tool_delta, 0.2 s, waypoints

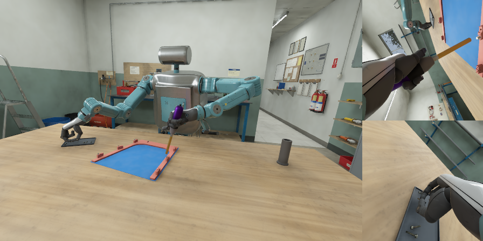R -558 342 810, 0 100 -9, -99 -1 -16, 0, tips 18 40 106, 20 53 108, 7 45 63. L -40 178 598, -47 32 -82, 88 19 -43, 0, tips 65 -96 79, 21 -30 75, 5 -27 62. Base. Camera 353, 1 24 97, 100 -4 0

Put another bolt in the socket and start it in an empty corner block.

R500500498500500500501t500505497i501495497m500500500 L500500499500501500501t499500501i500500492m500495495 B500500500
